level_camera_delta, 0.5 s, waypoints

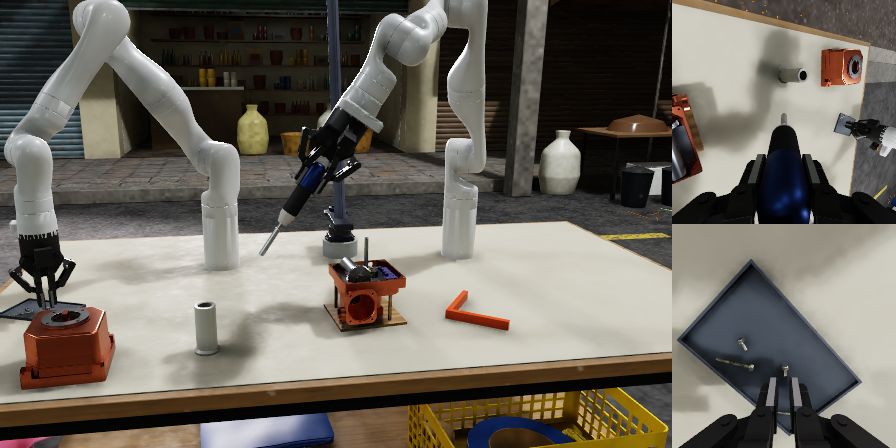R -617 473 1179, 0 100 0, 83 0 55, 10. L -46 204 1122, -55 83 -9, -82 -56 -13, 32. Camera 513, 0 25 97, 100 0 0

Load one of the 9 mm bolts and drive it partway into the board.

R502514501500500500500 L500499500500500500490
